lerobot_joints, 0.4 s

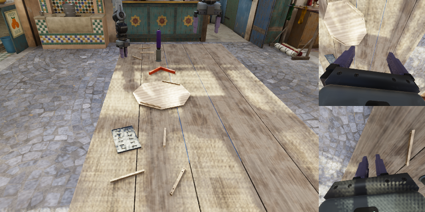R joints -48 31 -17 76 -6 -21 -5, -58 -381 50, 1 -1 -100, -65 76 -1, 24. L joints 14 -5 -18 91 -1 -105 20, 486 89 360, 0 0 -100, 0 100 0, 94. Torso joints 741. Base. Camera 1530 -193 595, -84 5 -54, 5 100 1
{"right_j1.pos": -48.3, "right_j2.pos": 30.5, "right_j3.pos": -16.7, "right_j4.pos": 76.1, "right_j5.pos": -5.9, "right_j6.pos": -20.8, "right_j7.pos": -4.9, "right_grip.pos": 25, "left_j1.pos": 13.7, "left_j2.pos": -4.8, "left_j3.pos": -18.4, "left_j4.pos": 90.8, "left_j5.pos": -0.6, "left_j6.pos": -105.3, "left_j7.pos": 19.7, "left_grip.pos": 100, "t1.pos": 741.4, "forward.pos": 0.0, "left.pos": 0.0, "turn_left.pos": 0.0}

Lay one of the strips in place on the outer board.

{"right_j1.pos": -47.9, "right_j2.pos": 30.4, "right_j3.pos": -17.0, "right_j4.pos": 74.9, "right_j5.pos": -6.5, "right_j6.pos": -20.4, "right_j7.pos": -5.0, "right_grip.pos": 25, "left_j1.pos": 13.7, "left_j2.pos": -4.8, "left_j3.pos": -18.4, "left_j4.pos": 90.8, "left_j5.pos": -0.6, "left_j6.pos": -105.3, "left_j7.pos": 19.6, "left_grip.pos": 100, "t1.pos": 741.4, "forward.pos": 0.0, "left.pos": 0.0, "turn_left.pos": 0.0}
